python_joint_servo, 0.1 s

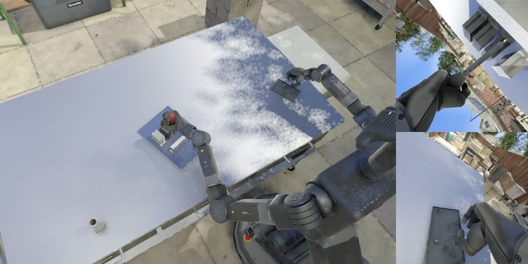R joints 43 40 -27 77 41 -61 19, 621 -361 42, 5 8 -99, 99 -9 5, 5, tips 18 32 107, 18 62 108, 6 43 74, -10 40 66, -21 39 60. L joints 35 29 -17 85 -26 -43 -37, 671 435 173, 50 87 -4, -86 50 11, 0, tips 35 -62 103, 20 -36 71, 5 -34 71, -9 -30 67, -21 -29 65. Torso joints 256. Base. Camera 28 654 1244, 41 -28 -87, -50 -86 4
right.servo_j([0.758, 0.702, -0.480, 1.341, 0.713, -1.073, 0.340])
right.gripper.move(0.005)
right.move_thumb(0.018, 0.032, 0.107)
right.move_index(0.018, 0.062, 0.108)
right.move_middle(0.006, 0.043, 0.074)
right.move_ring(-0.010, 0.040, 0.066)
right.move_little(-0.021, 0.039, 0.060)
left.servo_j([0.607, 0.500, -0.303, 1.485, -0.450, -0.745, -0.646])
left.gripper.move(0.000)
left.move_thumb(0.035, -0.062, 0.103)
left.move_index(0.020, -0.036, 0.071)
left.move_middle(0.005, -0.034, 0.071)
left.move_ring(-0.009, -0.030, 0.067)
left.move_little(-0.021, -0.029, 0.065)
torso.move(0.256)
base.move(0.000, 0.000, 0.000)

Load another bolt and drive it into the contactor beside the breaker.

right.move_ring(-0.010, 0.040, 0.065)
left.servo_j([0.607, 0.497, -0.300, 1.481, -0.454, -0.740, -0.641])
left.move_thumb(0.034, -0.065, 0.102)
left.move_index(0.022, -0.043, 0.056)
left.move_middle(0.005, -0.045, 0.057)
left.move_ring(-0.010, -0.041, 0.053)
left.move_little(-0.022, -0.041, 0.047)
